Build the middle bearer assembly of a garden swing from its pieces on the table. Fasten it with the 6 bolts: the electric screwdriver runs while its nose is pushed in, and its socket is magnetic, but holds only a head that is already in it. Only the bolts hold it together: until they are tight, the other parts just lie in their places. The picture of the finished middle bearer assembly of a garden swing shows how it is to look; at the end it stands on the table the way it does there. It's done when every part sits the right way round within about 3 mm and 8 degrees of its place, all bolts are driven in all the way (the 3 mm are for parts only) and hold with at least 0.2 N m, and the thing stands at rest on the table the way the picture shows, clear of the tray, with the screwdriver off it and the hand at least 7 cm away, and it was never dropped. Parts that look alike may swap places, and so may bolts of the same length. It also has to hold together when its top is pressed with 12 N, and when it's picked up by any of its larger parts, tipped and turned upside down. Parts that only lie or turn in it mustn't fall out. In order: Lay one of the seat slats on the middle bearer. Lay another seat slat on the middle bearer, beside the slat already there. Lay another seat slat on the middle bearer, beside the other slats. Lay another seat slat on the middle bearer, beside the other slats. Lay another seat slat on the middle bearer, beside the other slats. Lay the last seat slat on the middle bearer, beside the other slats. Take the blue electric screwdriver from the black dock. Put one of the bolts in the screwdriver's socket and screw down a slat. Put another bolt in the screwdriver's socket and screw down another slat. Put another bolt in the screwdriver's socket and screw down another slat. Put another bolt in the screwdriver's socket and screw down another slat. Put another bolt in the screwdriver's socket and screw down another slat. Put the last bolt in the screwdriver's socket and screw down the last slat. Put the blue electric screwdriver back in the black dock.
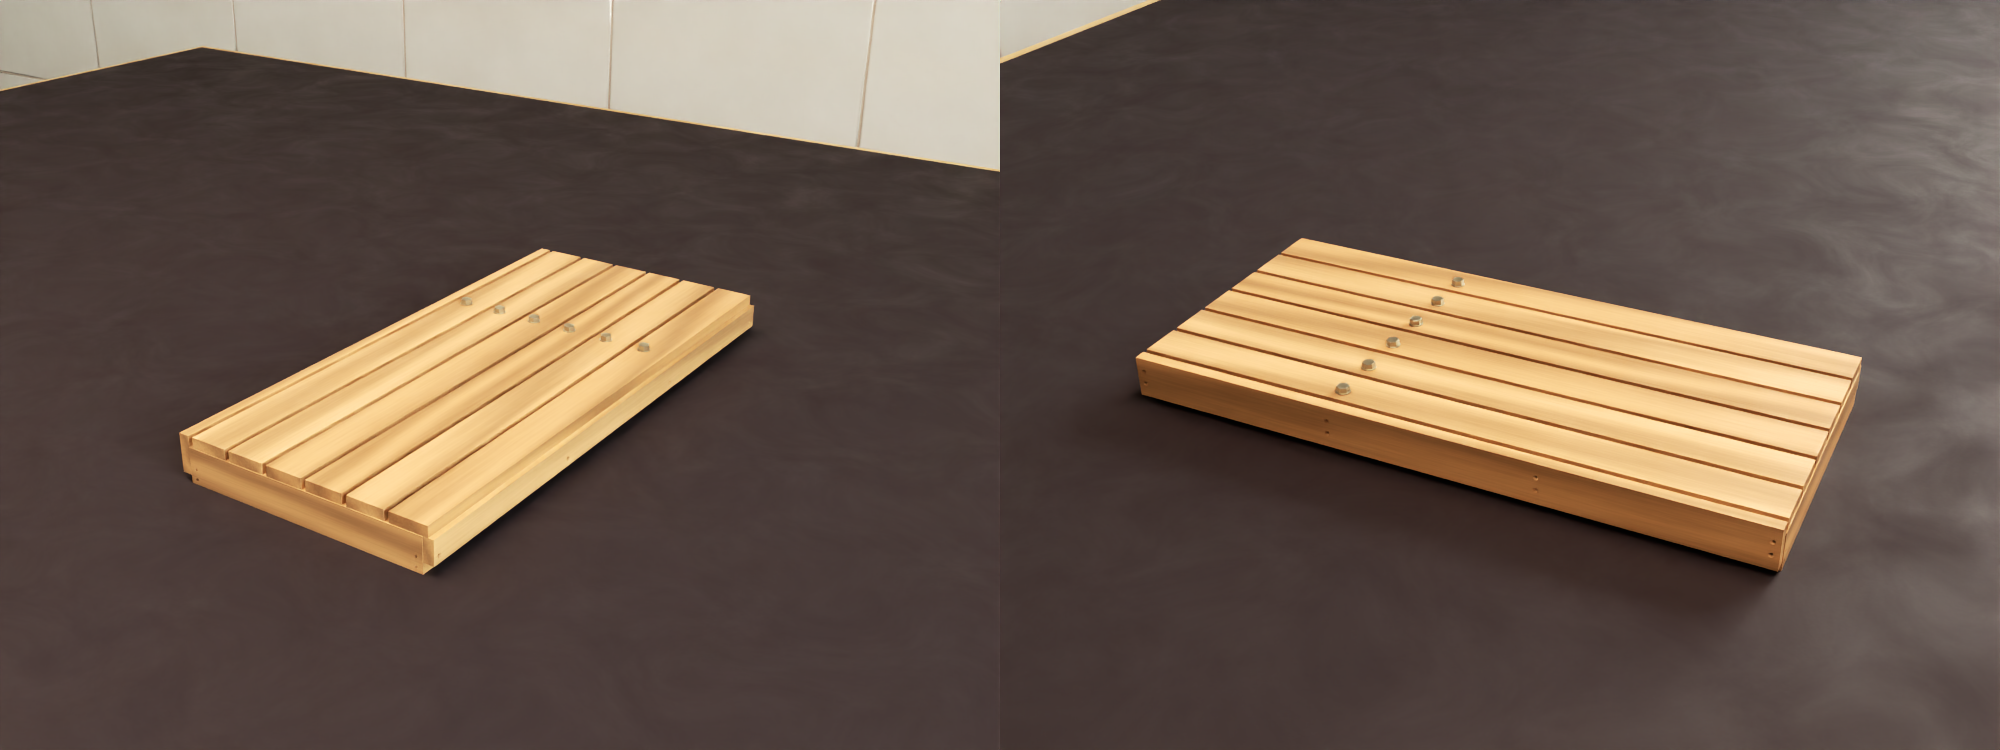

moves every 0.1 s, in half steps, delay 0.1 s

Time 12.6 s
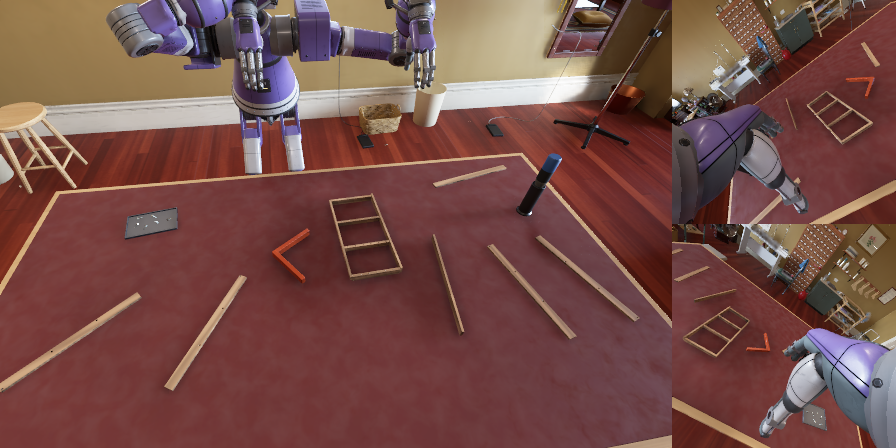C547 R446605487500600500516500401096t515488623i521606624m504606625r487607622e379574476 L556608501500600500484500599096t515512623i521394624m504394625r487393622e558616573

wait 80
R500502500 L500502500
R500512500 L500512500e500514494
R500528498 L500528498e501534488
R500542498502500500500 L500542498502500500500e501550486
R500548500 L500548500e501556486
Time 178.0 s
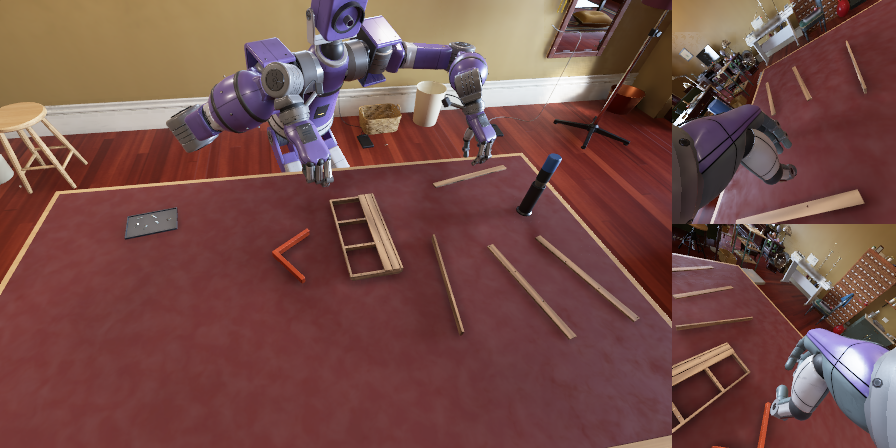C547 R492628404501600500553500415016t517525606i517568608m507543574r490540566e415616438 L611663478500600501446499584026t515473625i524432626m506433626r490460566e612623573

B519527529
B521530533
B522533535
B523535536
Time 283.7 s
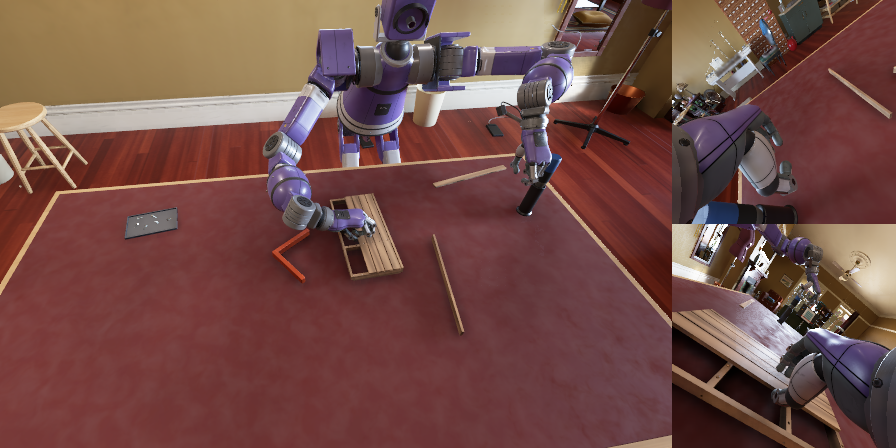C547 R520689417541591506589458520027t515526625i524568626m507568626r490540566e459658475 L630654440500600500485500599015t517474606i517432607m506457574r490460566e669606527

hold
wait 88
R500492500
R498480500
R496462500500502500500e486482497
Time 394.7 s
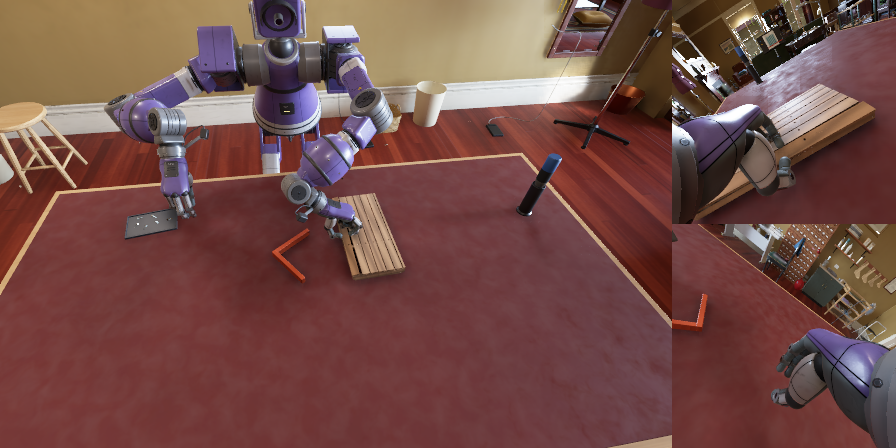C547 R403663416500600500514500401027t515526625i524568626m507568626r490540566e344634487 L509694418518598490403516484008t517469606i518437607m506455563r490457556e524617463

Lt500504500i500497500m500501503r500501502
Lm500501507r500502506
Li499498501m500502507r500502508
Lm500500506r500502506
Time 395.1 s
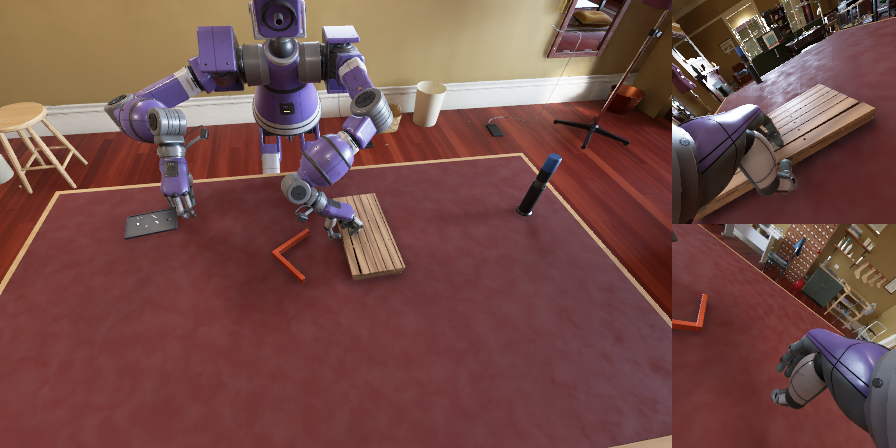C547 R403663416500600500514500401027t515526625i524568626m507568626r490540566e344634487 L509694418518598490403516484013t517473606i518434607m506456568r490459560e524617463

Lm500500505r500501504
hold
Lr500500502
hold
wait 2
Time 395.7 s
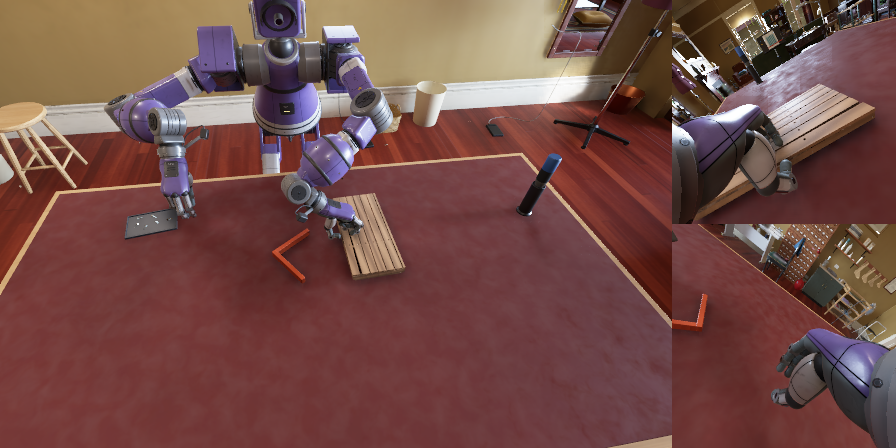C547 R403663416500600500514500401027t515526625i524568626m507568626r490540566e344634487 L509694418518598490403516484014t518473606i517432608m506457574r490460566e524617463

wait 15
L504500500
L508498501
L508496501
L506498502
L504500502
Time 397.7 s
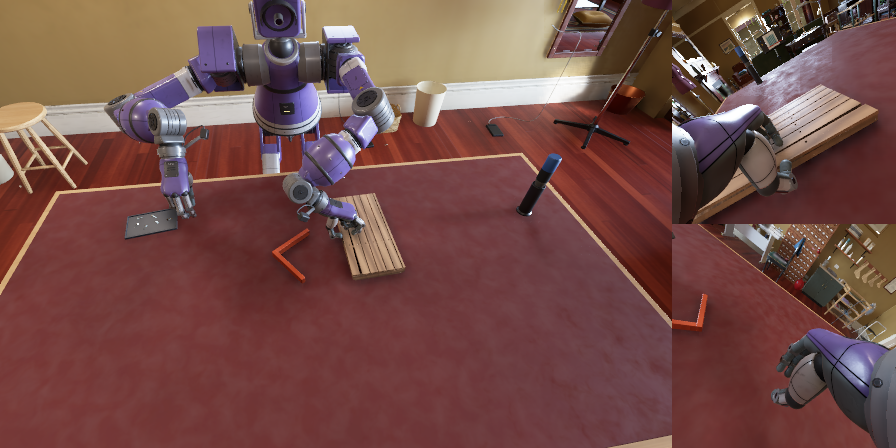C547 R403663416500600500514500401027t515526625i524568626m507568626r490540566e344634487 L510693419518598490403516484014t518473606i517432608m506457574r490460566e525616463

L504500502
hold
hold
L498500500
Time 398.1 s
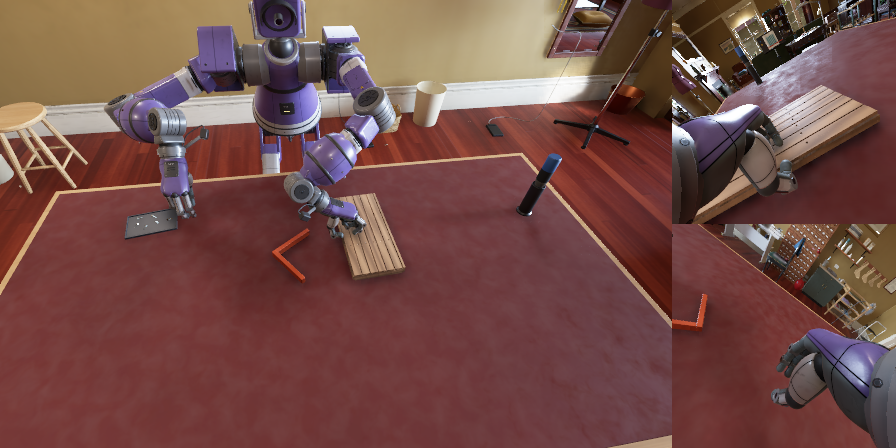C547 R403663416500600500514500401027t515526625i524568626m507568626r490540566e344634487 L511693419518598490403516484014t518474606i517432608m506457574r490460566e526616463

L496502498t499500500
L496502498
hold
hold
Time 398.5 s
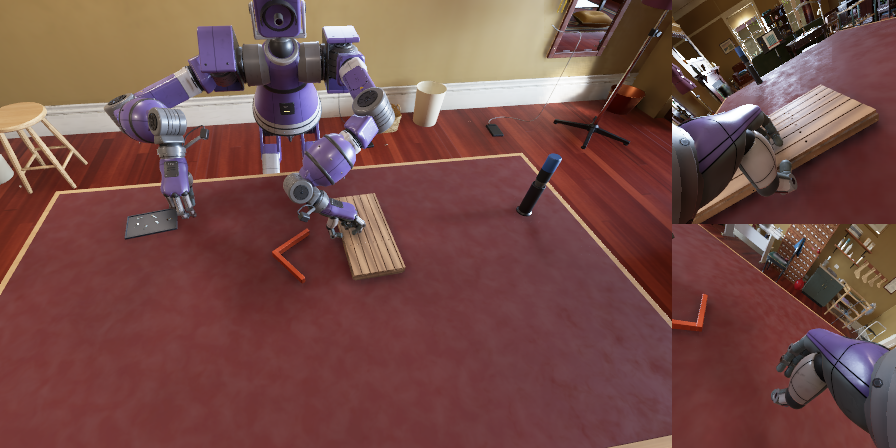C547 R403663416500600500514500401027t515526625i524568626m507568626r490540566e344634487 L510693419518598490403516484014t517474606i517432608m506457574r490460566e525617463

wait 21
L504500502
L506500502
L506500502
L504500502t501500500
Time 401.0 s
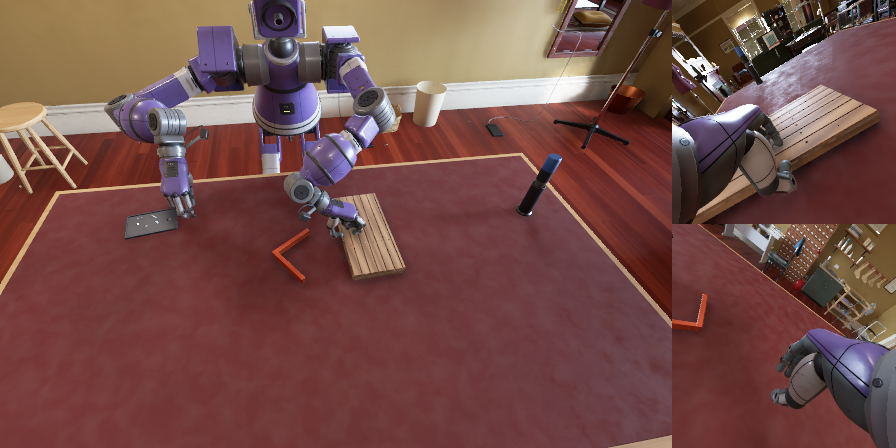C547 R403663416500600500514500401027t515526625i524568626m507568626r490540566e344634487 L511693419518598490403516484014t517474607i517432608m506457574r490460566e526616463

hold
L500500500
L496500498
L494500498
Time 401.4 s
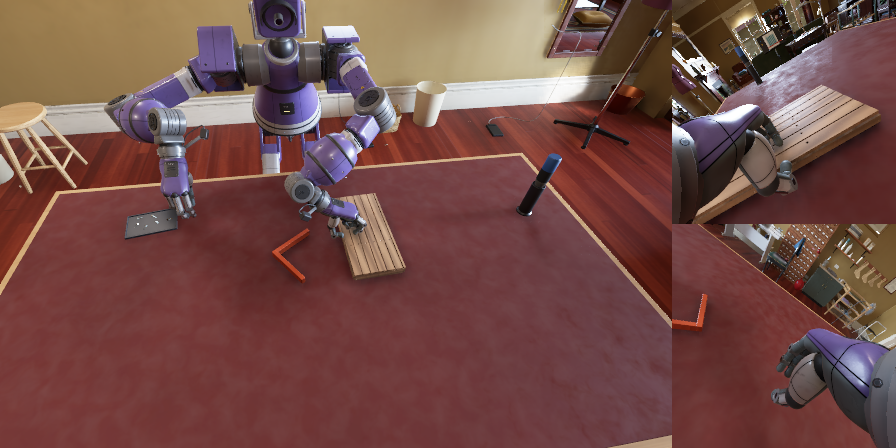C547 R403663416500600500514500401027t515526625i524568626m507568626r490540566e344634487 L511693419518598490403516484015t517474607i517432608m506457574r490460566e526616463

hold
L498500500
hold
hold
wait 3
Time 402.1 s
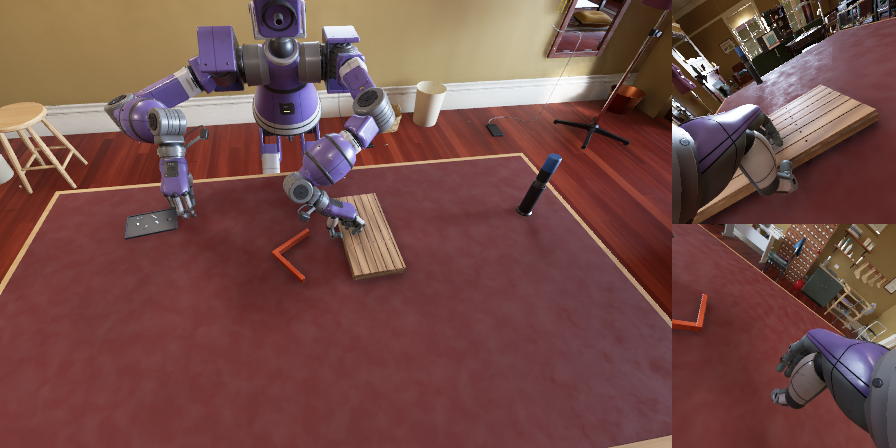C547 R403663416500600500514500401027t515526625i524568626m507568626r490540566e344634487 L510693419518598490403516484014t518474607i517432608m506457574r490460566e526617463

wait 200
L500490500
L500474500e504478502
L502458500500502500500
L504448500500504498500
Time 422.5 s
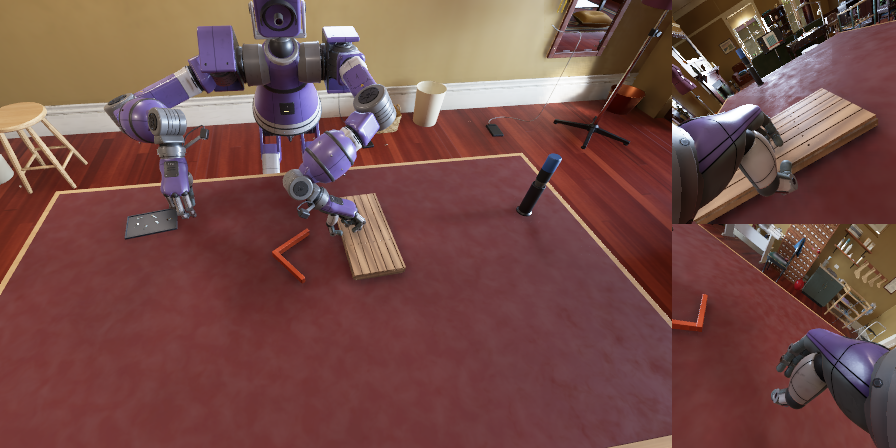C547 R403663416500600500514500401027t515526625i524568626m507568626r490540566e344634487 L510689419518598490403516484014t518474607i517432608m506457574r490460566e526615463

L510454499499512492500
L520468499501522484500
L526482500503528480500
L528486500503530480500e508476505
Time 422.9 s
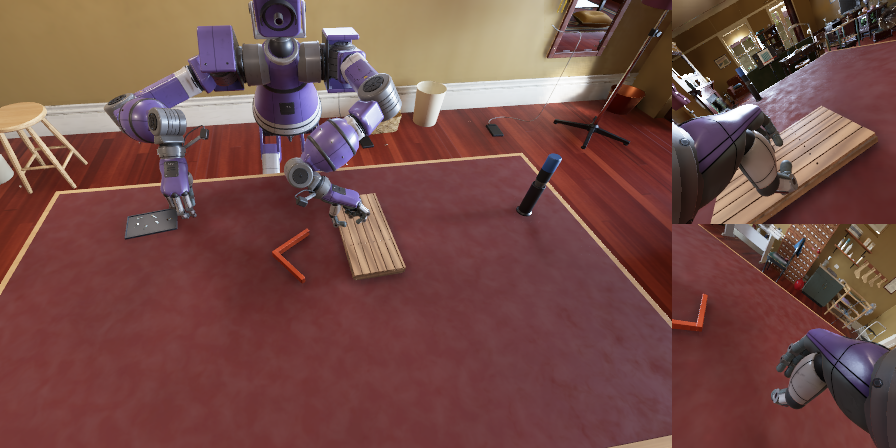C547 R403663416500600500514500401027t515526625i524568626m507568626r490540566e344634487 L514681419524596488403524496014t518474607i517432608m506457574r490460566e529608464

L528488498500530478500
L528490498502528478500
L528490500504528478500
L528486500504528478500
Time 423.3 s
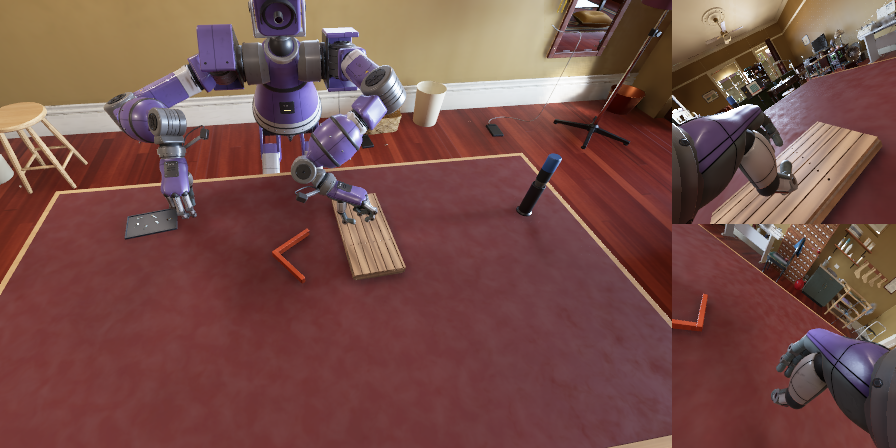C547 R403663416500600500514500401027t515526625i524568626m507568626r490540566e344634487 L520678418536591483410539518014t518474607i517432608m506457574r490460566e531604465

L526488500506526477500
L528490500506526477500e502478506
L528490498506526477500
L528488498508526475500
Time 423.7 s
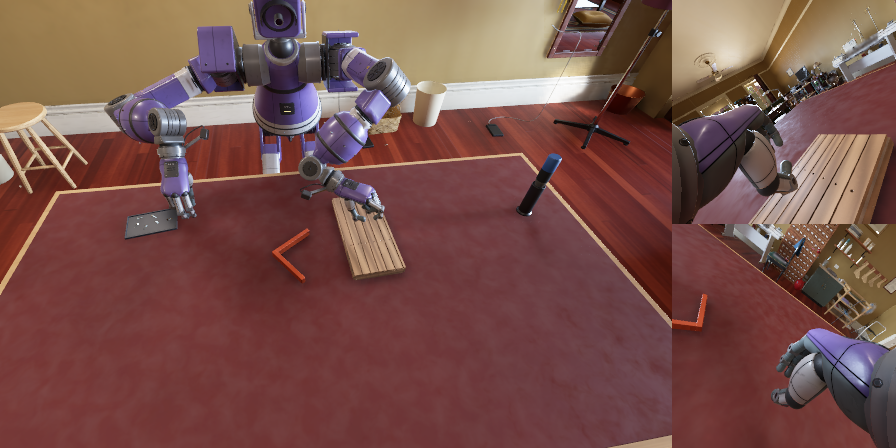C547 R403663416500600501514501401027t515526625i524568626m507568626r490540566e344635487 L527675418548585478424553538014t518474607i517432608m506457574r490460566e532599467

L528488498510526475500e521496508
L528492500512524475500e529504510
L530492500510524475500e531508512
Re500508498 L528494500510524475500e537512515
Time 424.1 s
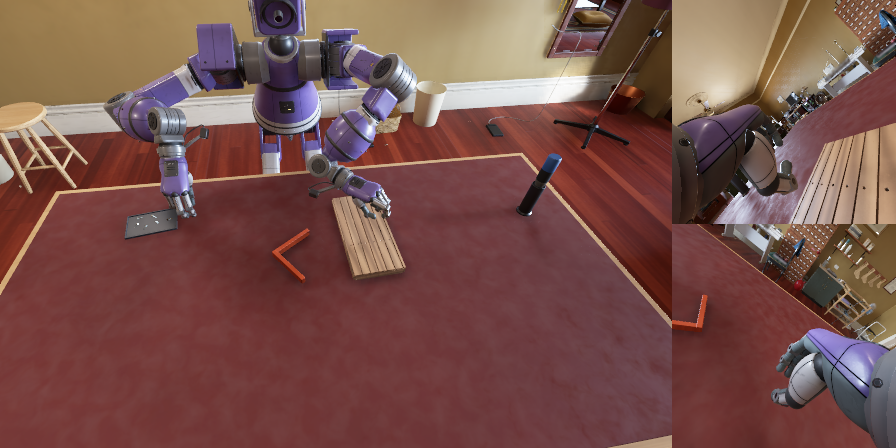C547 R404663416500600500514500401027t515526625i524568626m507568626r490540566e344633487 L533672417558577474444562555014t518474607i517432608m506457574r490460566e536597469

L528488500512522475500e540512519
L528486500512520475500e540508521
L528486498514522473500e540506523
L528492500516522473500e540510525
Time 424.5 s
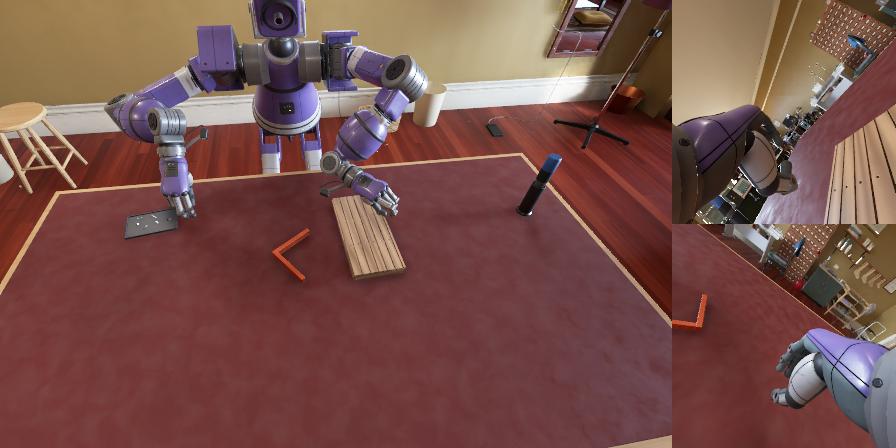C547 R403663416500600500514500401027t515526625i524568626m507568626r490540566e344634487 L540669417568567470467564569014t518474607i517432608m506457574r490460566e545599473

Re500498500 L530492500514520473500e540508527
L530490500514518473500e540508527
Re500496502 L528490500516516475500e538508529
L528492500518516473500e539510533
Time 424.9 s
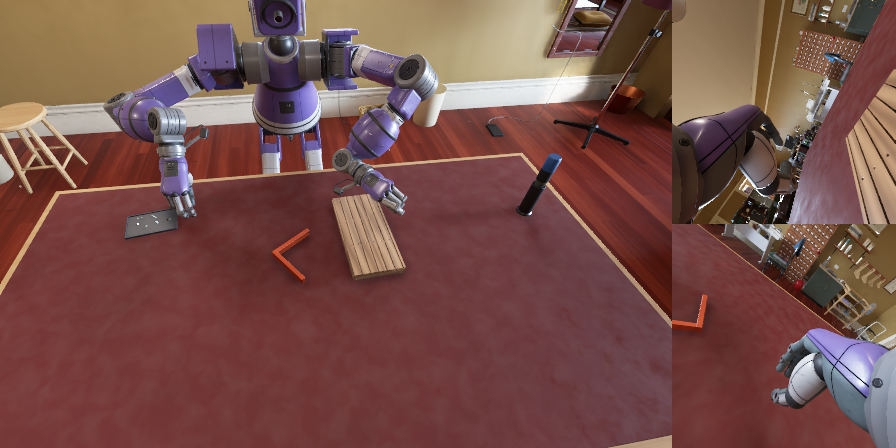C547 R403662415500600500514500401027t515526625i524568626m507568626r490540566e344633487 L547666416576555467492560580014t518474607i517432608m506457574r490460566e553601479

Re500506498 L528490500518516473500e539510535
L528486500516516473500e537506537
Re500492502 L530490500518514473500e535508536
L528496502520514472500e535514538
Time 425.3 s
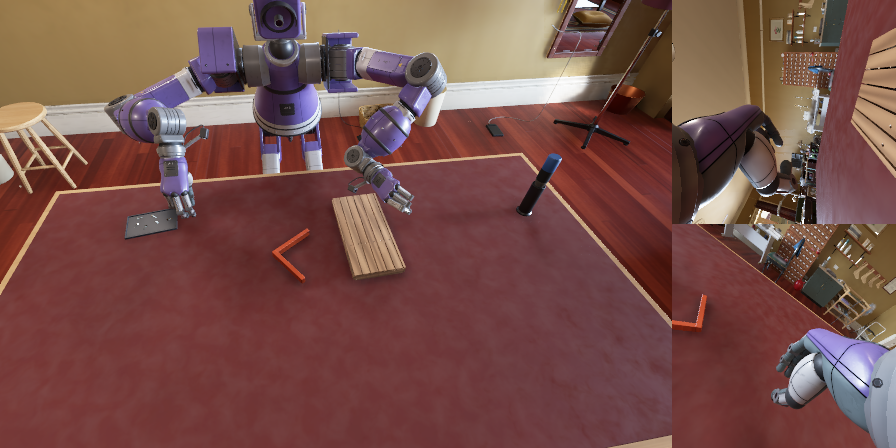C547 R404663416500600501514501401027t515526625i524568626m507568626r490540566e344635487 L553665417583543464513547587014t518474607i517432608m506457574r490460566e562603486

L530488500518512473500e531508538
L530494502520510470500e531514538
L530488498520510472500e529512540
L530488500520510472500e527512540
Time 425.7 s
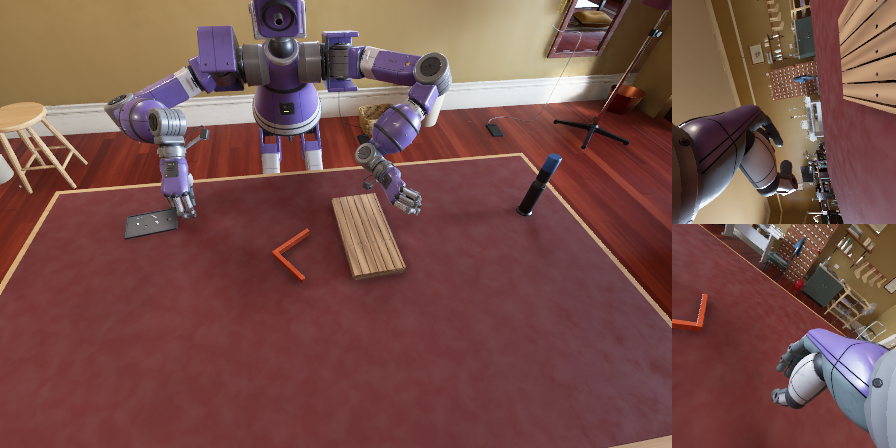C547 R403663416500600500514500401027t515526625i524568626m507568626r490540566e344634487 L560661416588530462529529591014t518474607i517432608m506457574r490460566e569605494

L530490502520508470500e525514538
Re500494502 L532490500520506470500e521516537
L532490498520506470500e519516535
L532490498522504472500e514514529
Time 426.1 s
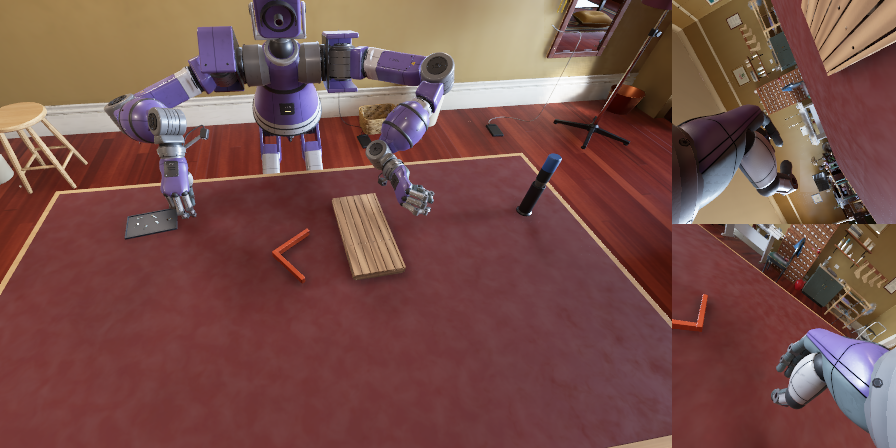C547 R403662415500600500514500401027t515526625i524568626m507568626r490540566e344635487 L567658416591516461538508592014t518474607i517432608m506457574r490460566e574609503

L528494500520504474500e512514525
L522494500516504479500e510514521
L514494499509502485500
L506498500504500494500
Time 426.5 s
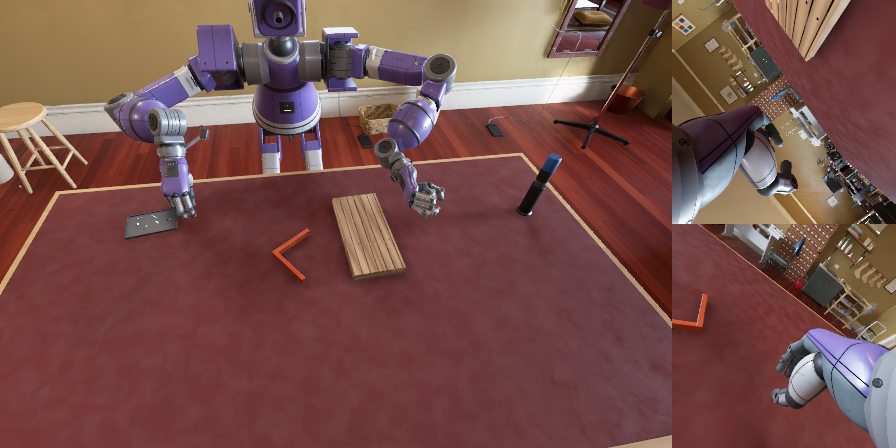C547 R403663416500600500514500401027t515526625i524568626m507568626r490540566e344634487 L573656416592504460540488591014t518474607i517432608m506457574r490460566e577611508

hold
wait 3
Lt500503505i499495507m500500506r500500501
Lt500513514i500483515m499494524r499501516
Lt501526517i501470515m498470544r498486542
